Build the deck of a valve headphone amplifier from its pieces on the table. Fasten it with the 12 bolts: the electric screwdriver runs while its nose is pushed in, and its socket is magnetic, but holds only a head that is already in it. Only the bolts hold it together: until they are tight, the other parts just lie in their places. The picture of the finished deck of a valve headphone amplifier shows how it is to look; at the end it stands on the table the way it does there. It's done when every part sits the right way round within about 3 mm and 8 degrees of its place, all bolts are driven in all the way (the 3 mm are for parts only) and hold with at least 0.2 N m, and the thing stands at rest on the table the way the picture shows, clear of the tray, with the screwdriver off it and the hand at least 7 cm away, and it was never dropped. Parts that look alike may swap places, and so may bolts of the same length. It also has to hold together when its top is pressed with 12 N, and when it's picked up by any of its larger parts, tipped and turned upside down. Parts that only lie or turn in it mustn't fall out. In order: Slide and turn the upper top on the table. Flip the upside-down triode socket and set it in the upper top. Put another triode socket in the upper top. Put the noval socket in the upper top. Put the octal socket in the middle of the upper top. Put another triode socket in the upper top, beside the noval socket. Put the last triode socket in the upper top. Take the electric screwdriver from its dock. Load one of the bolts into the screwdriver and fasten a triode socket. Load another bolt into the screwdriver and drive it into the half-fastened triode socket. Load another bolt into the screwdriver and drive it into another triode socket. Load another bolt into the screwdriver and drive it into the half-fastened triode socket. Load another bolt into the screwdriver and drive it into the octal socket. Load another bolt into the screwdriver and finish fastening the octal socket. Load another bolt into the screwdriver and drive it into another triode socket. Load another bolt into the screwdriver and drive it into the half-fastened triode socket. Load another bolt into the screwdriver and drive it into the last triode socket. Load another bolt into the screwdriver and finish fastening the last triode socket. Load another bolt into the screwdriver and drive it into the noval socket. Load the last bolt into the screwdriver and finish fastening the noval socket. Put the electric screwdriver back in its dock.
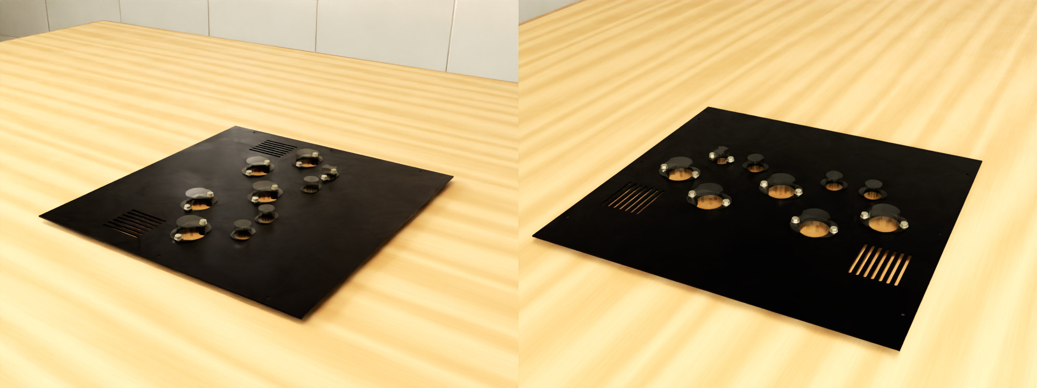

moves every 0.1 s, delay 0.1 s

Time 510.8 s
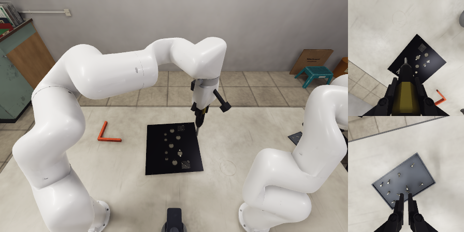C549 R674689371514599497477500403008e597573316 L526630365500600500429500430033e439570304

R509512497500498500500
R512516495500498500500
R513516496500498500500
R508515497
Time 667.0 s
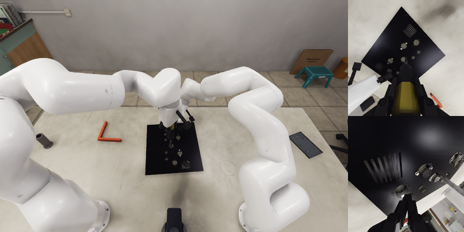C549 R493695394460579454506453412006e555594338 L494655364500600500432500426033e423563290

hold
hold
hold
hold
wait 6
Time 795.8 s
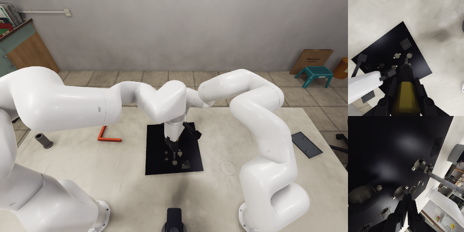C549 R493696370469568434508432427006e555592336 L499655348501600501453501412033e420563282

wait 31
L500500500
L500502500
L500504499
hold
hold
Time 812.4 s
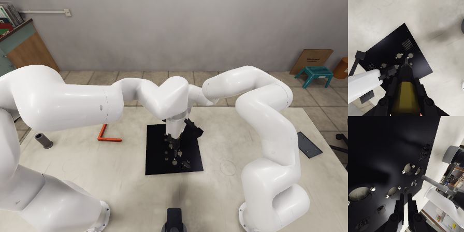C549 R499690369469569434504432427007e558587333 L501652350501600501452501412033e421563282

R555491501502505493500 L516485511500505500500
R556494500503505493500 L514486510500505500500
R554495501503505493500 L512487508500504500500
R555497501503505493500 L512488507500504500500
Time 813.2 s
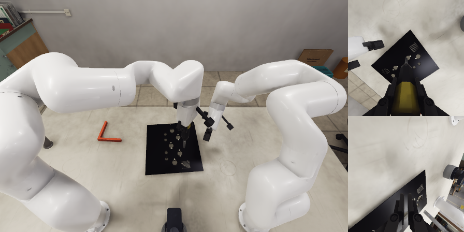C549 R543685370474579444481439423007e571574320 L511642356501600501441501419033e427564292

R554501499503505494500 L510489507500505500500
R553502499503504493500 L512490506500505500500
R554503498503504493500 L513489507500504500500
R556503498504505494500 L516488508500505500500
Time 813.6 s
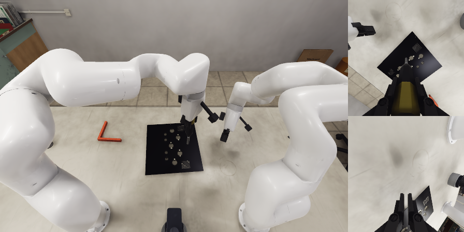C549 R565686369477583449471444422007e576571316 L516638359501600500436501423033e429565296

R555503498504505494500 L515487509500505500500
R555502499504504494500 L516486510500504500500
R554501498503504494500 L516485509500503500500
R555500499504505494500 L515486508500503500500
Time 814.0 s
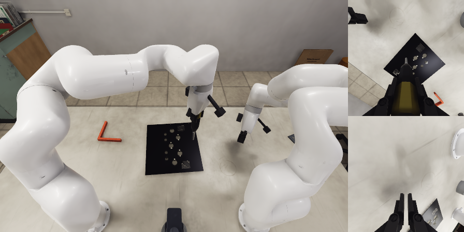C549 R588687368480587455462451421007e580569313 L522633363501600500431501428033e433567302

R554502499504505494500 L511489507
R554502500504505493500 L506493505500501499500
R554502499504505493500
R556499499505505492500
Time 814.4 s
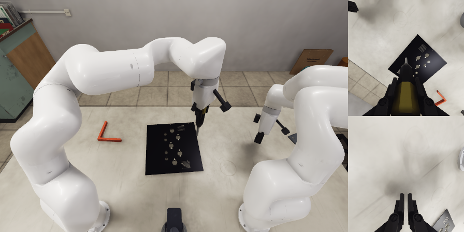C549 R610688368485591461452459422007e584569313 L526630365501600500429501429033e437570307

R555498498505505492500 L500499500
R556497498505506492500
R557498498505506493500
R557500497505505493500
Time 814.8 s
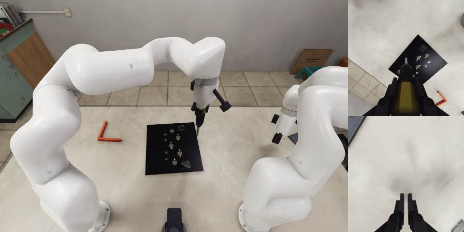C549 R633687367492595469442470424007e587570313 L526630365501600500429501429033e437570307

R557500497505505492500
R556499497505505491500
R555497498505505491500
R555497497505505492500
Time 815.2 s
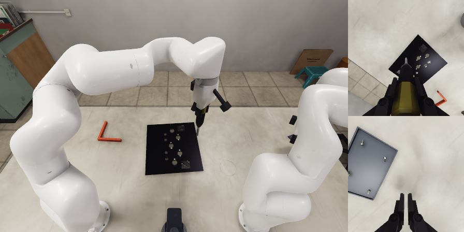C549 R656687366500597475434481427007e592572316 L526630365501600500429501429033e436570307

R555498497505505492500
R554499497505505492500
R551500498505504492500
R542503497504503493500
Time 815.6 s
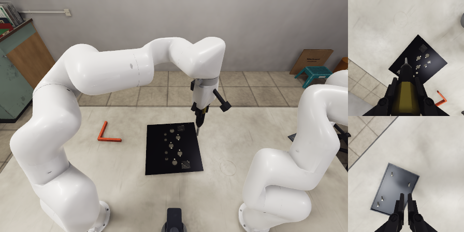C549 R678686365509598481428493431007e597575321 L526630365501600500429501429033e436570307

R530508498503502495500
R514508501
hold
hold
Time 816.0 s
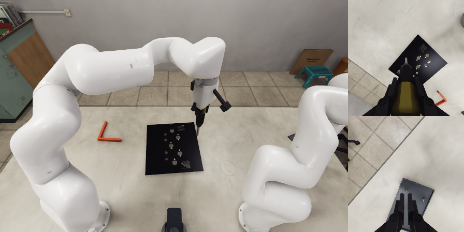C549 R689689364513598484426499433007e602579324 L526630365501600500429501429033e436570307

R499500500
hold
hold
R500500500
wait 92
R502503497500500500503
R505509493500500500503
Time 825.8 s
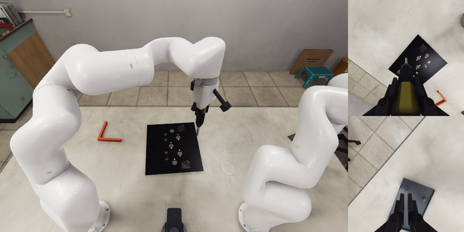C549 R689689365514598485426500433007e602579324 L526630365501600500429501429033e437570307

R506515489500500500493
R506517490
R504515494
R502513497
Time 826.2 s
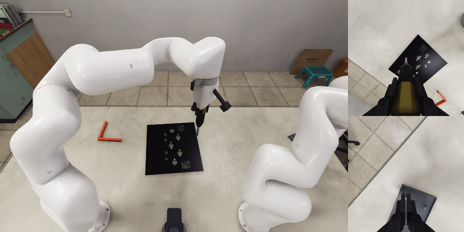C549 R691693361514598485426500433000e604581325 L526630365501600500429501429033e437570307

R501508499
R501504500
R500501500
hold
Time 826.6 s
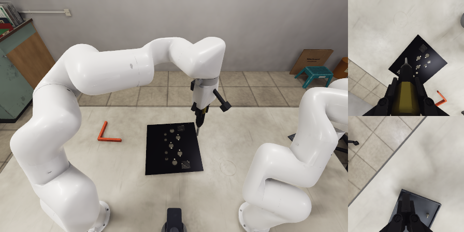C549 R692697360514598485426500433000e605582327 L526630365501600500429501429033e437570307

hold
hold
R500501500
R500503500
R501505499
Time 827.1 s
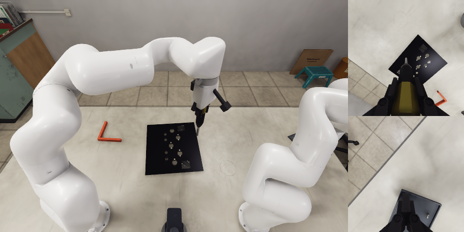C549 R692697361514598485426500433000e605582327 L526630365501600500429501429033e437570307

R501504500
hold
R500500501
hold
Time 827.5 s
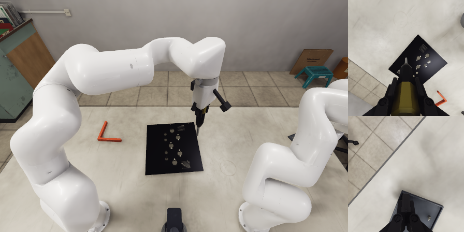C549 R692699360514598485426500433000e605583327 L526630365501600500429501429033e437570307

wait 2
R497500503
R492500509
R488500513
R492500509
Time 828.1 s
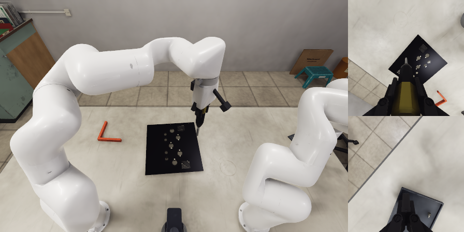C549 R690699363514598485426500433000e605583328 L526630365501600500429501429033e437570307

hold
hold
hold
hold
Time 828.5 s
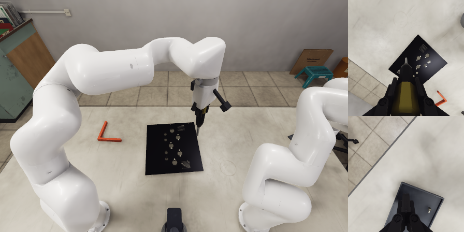C549 R689699364514598485426500433000e604583328 L526630365501600500429501429033e437570307

hold
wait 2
R500495500
R500489500500502500514
R498483504502507501507
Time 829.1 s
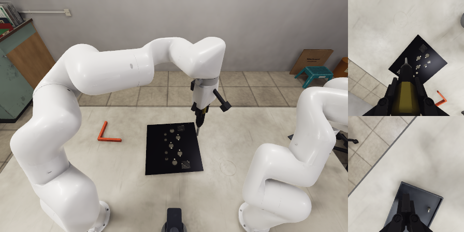C549 R689698364514598485426500433000e604583328 L526630365501600500429501429033e437570307

R495481507504512503509
R493481509504514503500
R495484508503512502500
R495491506501507502500
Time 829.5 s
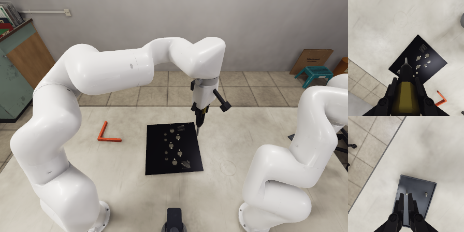C549 R687690367509599488416501446008e602580325 L526630365501600500429501429033e437570307

hold
hold
hold
hold
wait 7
